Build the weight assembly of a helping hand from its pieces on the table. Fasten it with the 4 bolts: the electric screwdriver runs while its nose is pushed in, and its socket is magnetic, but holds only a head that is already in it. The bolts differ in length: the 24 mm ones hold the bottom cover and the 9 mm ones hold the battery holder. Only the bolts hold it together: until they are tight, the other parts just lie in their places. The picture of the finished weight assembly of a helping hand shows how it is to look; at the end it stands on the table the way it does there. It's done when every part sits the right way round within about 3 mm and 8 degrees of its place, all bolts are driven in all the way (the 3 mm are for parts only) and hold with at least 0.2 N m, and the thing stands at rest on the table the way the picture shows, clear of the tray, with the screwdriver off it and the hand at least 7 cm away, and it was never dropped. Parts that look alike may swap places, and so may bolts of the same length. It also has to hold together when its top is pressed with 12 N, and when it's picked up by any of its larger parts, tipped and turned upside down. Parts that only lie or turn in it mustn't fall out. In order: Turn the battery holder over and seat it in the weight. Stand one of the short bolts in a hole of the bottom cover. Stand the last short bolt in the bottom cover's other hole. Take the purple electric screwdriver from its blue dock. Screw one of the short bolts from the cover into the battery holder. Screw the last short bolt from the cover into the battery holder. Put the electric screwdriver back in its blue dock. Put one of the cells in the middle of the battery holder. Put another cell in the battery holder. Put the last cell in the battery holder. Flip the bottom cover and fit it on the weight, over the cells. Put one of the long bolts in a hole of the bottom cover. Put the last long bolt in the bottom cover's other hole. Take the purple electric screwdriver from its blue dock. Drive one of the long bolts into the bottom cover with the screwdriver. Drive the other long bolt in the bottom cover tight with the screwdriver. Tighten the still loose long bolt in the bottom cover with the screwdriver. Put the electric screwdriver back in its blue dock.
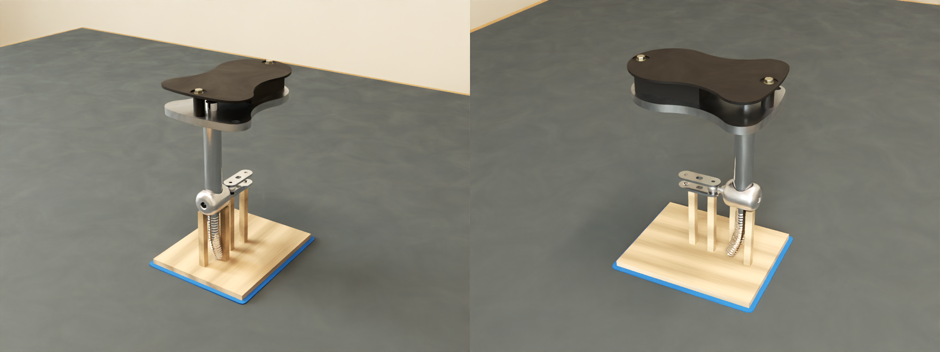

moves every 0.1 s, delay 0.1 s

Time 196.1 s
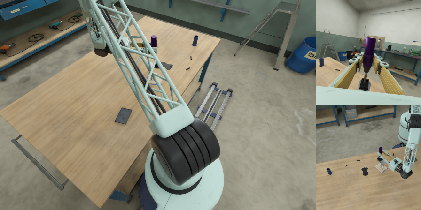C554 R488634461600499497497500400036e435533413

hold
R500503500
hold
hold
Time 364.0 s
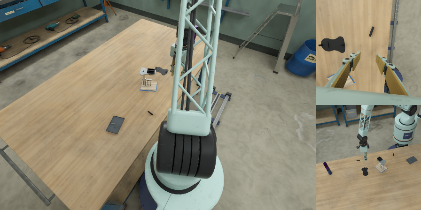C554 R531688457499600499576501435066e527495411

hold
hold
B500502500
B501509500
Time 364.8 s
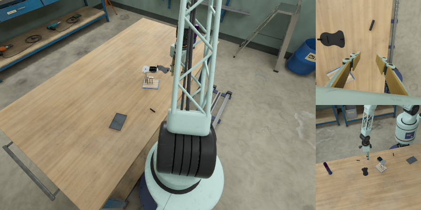C554 R531688457499600499576501435066e528495413

B500554499
B501559499
B501563500
B500566500
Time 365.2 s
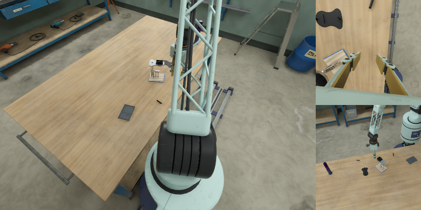C554 R531688457499600500576501435066e529495414

B500567499
B501567499
B501565500
B500561500
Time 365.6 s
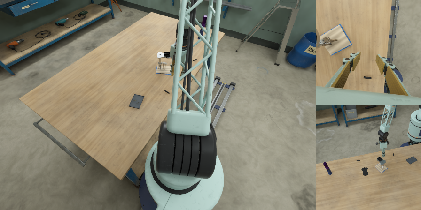C554 R531688457499600500576501435066e527495411

R501500500 B500556499
B501550499
B500543500
B500534500
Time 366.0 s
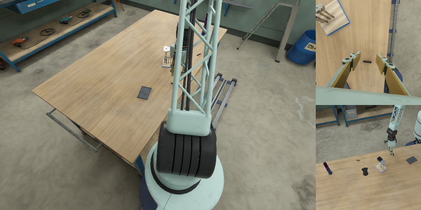C554 R531688457499600500576501435066e529495413

B500525500
B500515500
hold
hold
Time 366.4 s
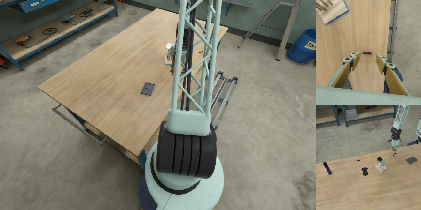C554 R531688457499600500576501435066e527495412

hold
hold
hold
hold
hold
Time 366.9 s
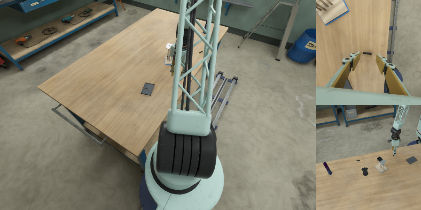C554 R531688457499600500576501435066e527495411

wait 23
R500504501
R500508502
R499512503
R499512503
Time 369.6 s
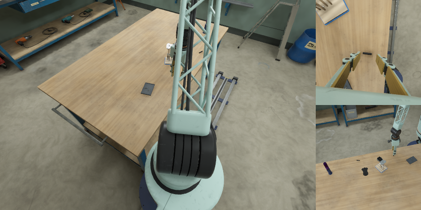C554 R531689457499600500576501435066e527496412

R499512503
R499511502
R499509501
R499507501
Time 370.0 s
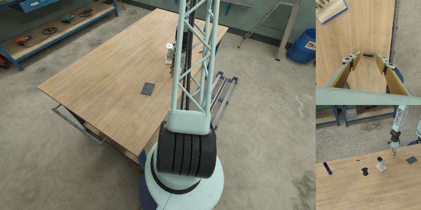C554 R531694458499600499576500435066e527500415

R500505500
R500503500
hold
hold
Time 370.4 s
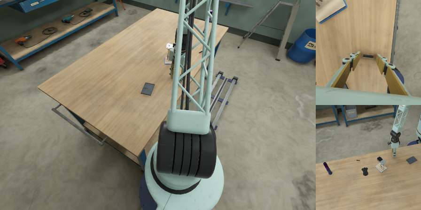C554 R531697458499600500576501435066e527502417

hold
hold
R500501500
hold
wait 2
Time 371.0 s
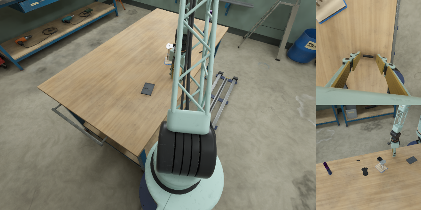C554 R531697458499600500576501435066e527502417

hold
hold
hold
R500500500500500500467
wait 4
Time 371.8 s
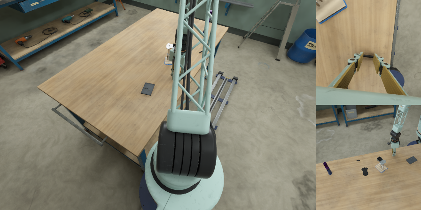C554 R531697458499600500576501435042e527502417

hold
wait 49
R500497501
R500491501500502500500
R500484503500506500500
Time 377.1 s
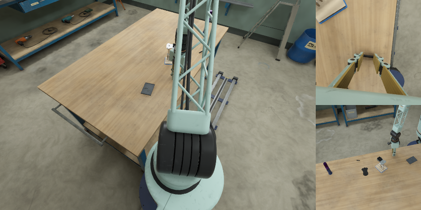C554 R531697458499600500576501435042e527502416

R500477505500512500500
R500472509499519500500
R501469513499526500500
R501469517499531500500
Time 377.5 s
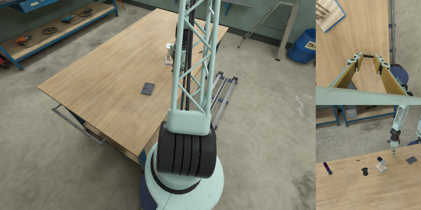C554 R531688461499600501564501423042e527496412

R501470521500534500500
R500471524500535500500
R499473527500535500500
R499475529500535500500
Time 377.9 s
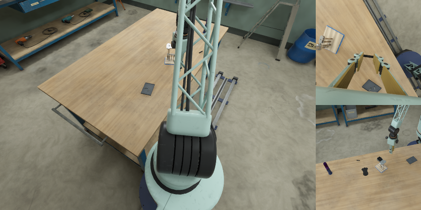C554 R532675469499600500521501402042e526490407

R499475530500535500500
R500476531500535500500
R500477531501535500500
R500479532501534500500
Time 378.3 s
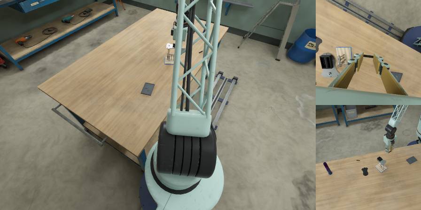C554 R532664482500600500469500405042e524489406

R500479532501534500500
R499480533501535500500
R499481534501535500500
R499484535501535500500
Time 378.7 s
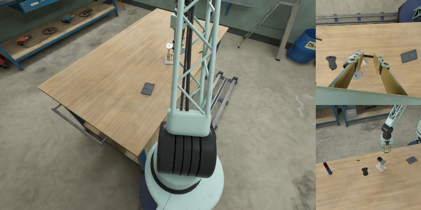C554 R532655495500600500427500432042e524491408

R500487536501535500500
R500493534501534500500
R500500532501532500500
R500507527502527500500
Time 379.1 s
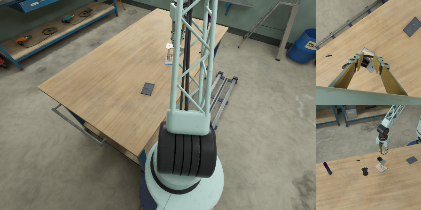C554 R532649509500600499403500476042e523497413

R501509520502522500500
R501508512502514500500
R500504505502506500500
hold
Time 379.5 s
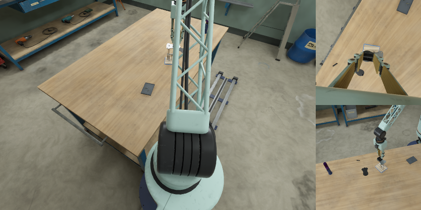C554 R532651517500600499400500509042e524504418

R500500499
R500501500500500500500
R500501500
hold
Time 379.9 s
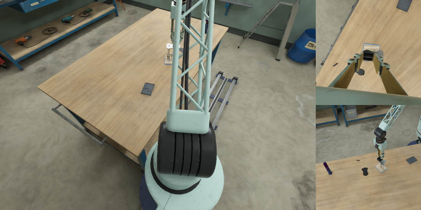C554 R532652517500600501400500510042e523504418

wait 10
R500501500500500501500
R500502500
R501504500500500502500
R501505499500500503500
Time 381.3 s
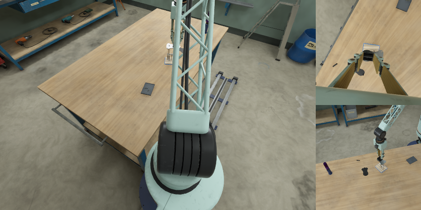C554 R532652517500600501400500510042e524504418

R501505499501500504500
R500505499501500504500
R500505500501500504500
R500506500
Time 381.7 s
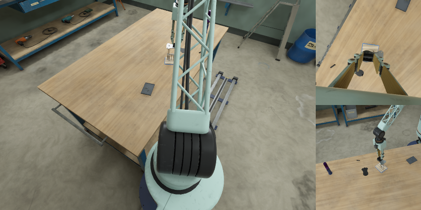C554 R533654517495600501401495510042e526505419

R501505500500500502500
R501504499500500502500
R501503499
R501502500
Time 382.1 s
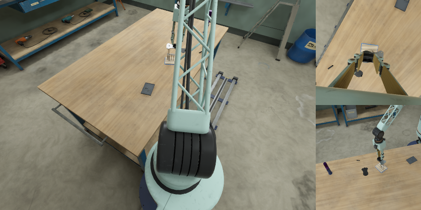C554 R533656517492600502401492510042e528506419

R501501501
R501501501500500499500
R501501500500500497500
R500501500500500496500
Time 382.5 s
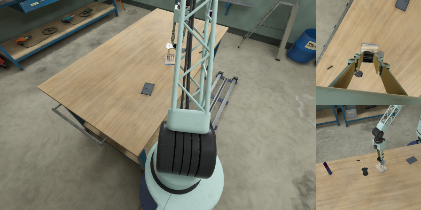C554 R533657517492600501401491510042e528507420

R499501500499500495500
R499502500499500495500
R499503500500500496500
R499503500
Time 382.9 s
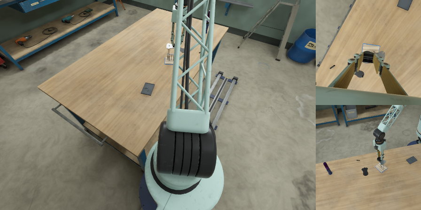C554 R533658517498600501401498510042e525507420

R499502500500500499500
R500501500
hold
R500501500
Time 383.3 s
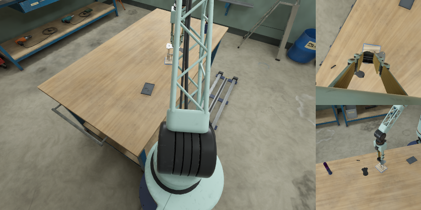C554 R533659517500600501400500510042e524507420

hold
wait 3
R500500500500500500515
R500500500500500500508
hold
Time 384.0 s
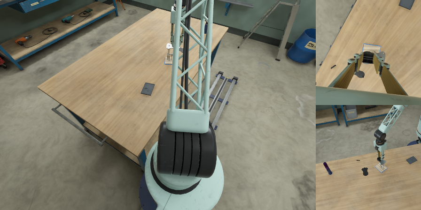C554 R532659517500600501400500510043e524507420

hold
hold
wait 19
R501495500
R502489500500499500516
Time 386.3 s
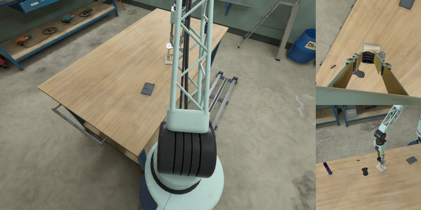C554 R532659517500600501400500510050e524507420

R507482502500497500500
R513479503500494500500
R523482505499491500500
R532488507499488500500
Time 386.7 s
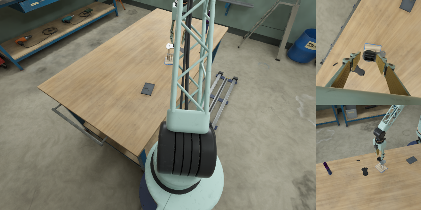C554 R535652518500600501400500505066e525504418

R539500509500487500500
R544510508500486500500
R544520508500485500500
R542526509500485500500
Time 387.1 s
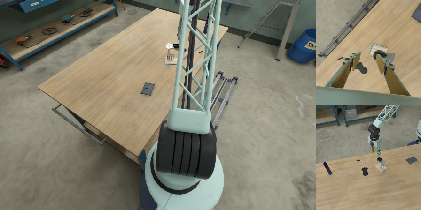C554 R550651521500600500401500487066e534508420

R539531509501486499500
R536534507501486499500
R532538506501485499500
R529542506502485499500
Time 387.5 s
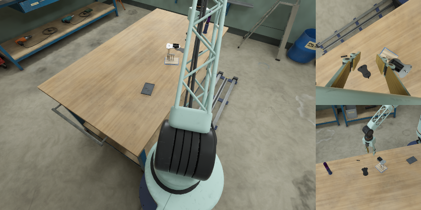C554 R565661524499600500405499468066e544520425

R525543505502486499500
R522542505502487498500
R517536504501489498500
R511528503501492499500
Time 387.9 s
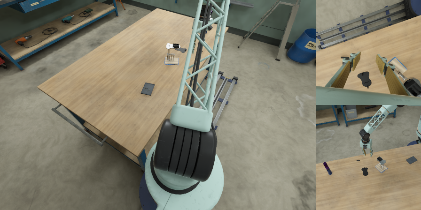C554 R578680527499600500415499447066e552534430

R506517501502495499500
R502507501502498499500
hold
R500500500
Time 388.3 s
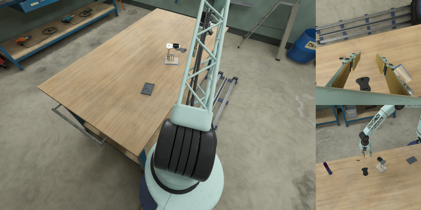C554 R581688528499600500420500440066e554540432

hold
hold
B500498500
B500489500
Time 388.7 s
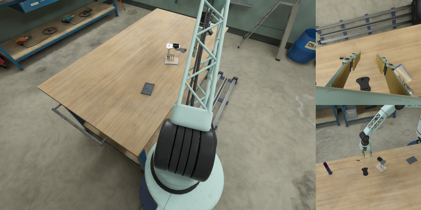C554 R581688528500600501420500440066e554539432

B500474500
B500459500
B500450500
B500448500
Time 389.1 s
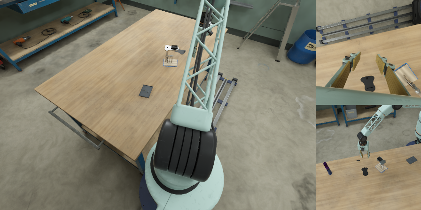C554 R581688528500600501420501440066e554539432

B500453500
B500465500
B499482500
hold
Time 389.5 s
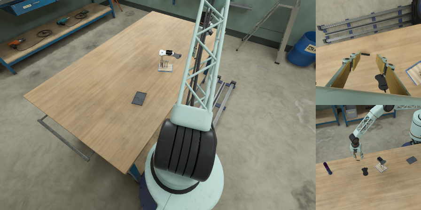C555 R581688528500600500420500440066e554540431

hold
hold
hold
hold
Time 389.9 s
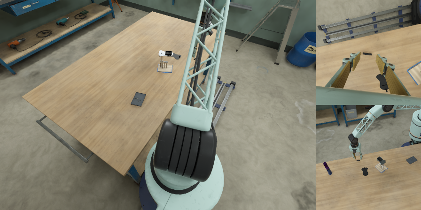C554 R581688528500600501420500440066e554540432

hold
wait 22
R500501500
R500504501
R501508501
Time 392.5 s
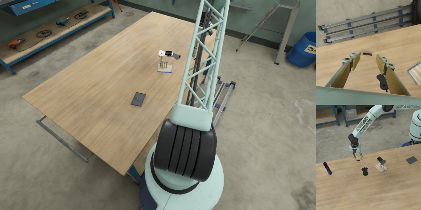C554 R581688528500600501420500440066e554539432

R502511501
R502512501
R502512502
R502511502
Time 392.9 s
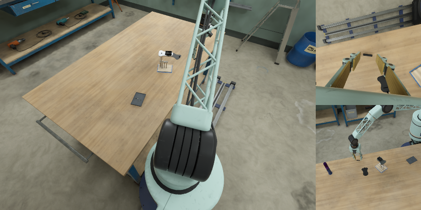C554 R581692528500600500420500440066e554543433

R501509501
R500506500
R499505500
hold
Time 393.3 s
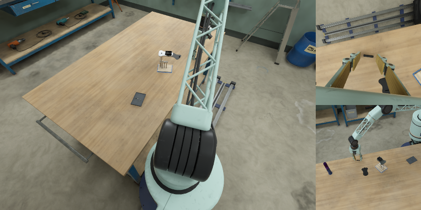C554 R582696529500600501420500440066e555546434

R500502500
R500500500
hold
hold
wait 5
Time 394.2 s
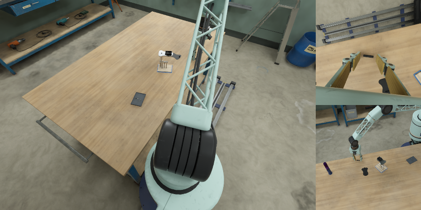C554 R582697529500600501420500440066e555546434

R500500500500500500467
hold
hold
hold
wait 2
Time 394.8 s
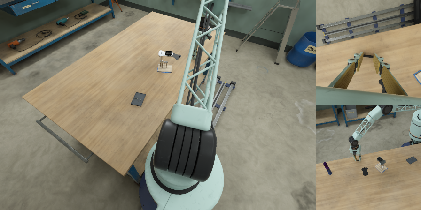C554 R582697529500600501420500440042e555546434

hold
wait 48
R500495500
R500488500
R500481500
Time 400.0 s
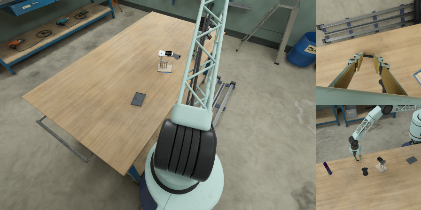C554 R582696529500600501420500440042e555546434

R500478500
R500483501
hold
hold
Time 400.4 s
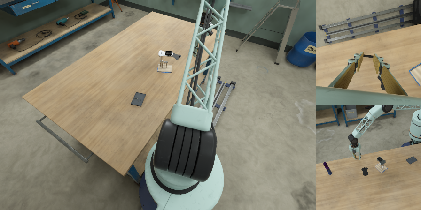C554 R582688529500600501420501440042e554540432

hold
hold
hold
B500499500
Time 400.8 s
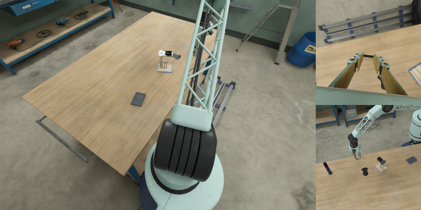C554 R582688529500600501420500440042e554541432

B500492500
B500480500
B500466500
B500455499
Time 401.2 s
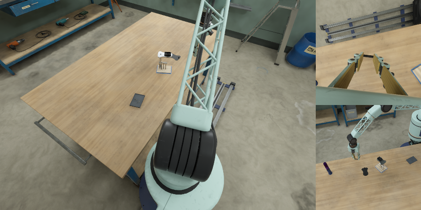C554 R582688529500600502420501440042e553540431

B500447499
B500441499
R500500500 B500438500
B500438500
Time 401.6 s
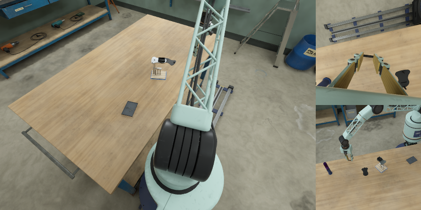C554 R582688529500600501420501440042e552541429

B500441500
B500447499
B500455499
B500466499
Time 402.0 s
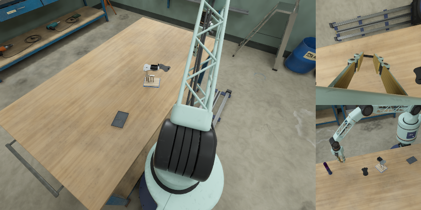C554 R582688529500600500420500440042e553541430

B500478500
hold
hold
hold
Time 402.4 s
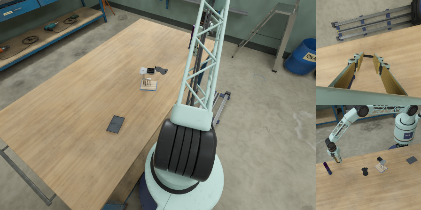C554 R582689529499600500420500440042e554541432

hold
hold
hold
hold
